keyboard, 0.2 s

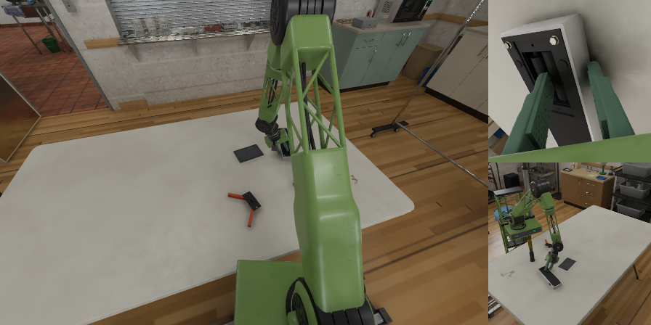R 221 725 739, 48 88 3, -88 48 -5, 37. Base. Head 2 48. Camera 747, 0 74 67, 100 0 0

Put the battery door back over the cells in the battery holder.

> a2 r3
